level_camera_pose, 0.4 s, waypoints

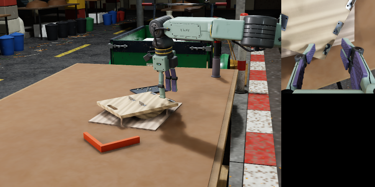R 92 400 1410, 8 99 13, 54 -15 83, 58. Base. Camera 483, -1 28 96, 100 2 0
R523600602508599513554485583058 B500500500

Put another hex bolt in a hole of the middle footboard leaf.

R522597608509599511565485574022
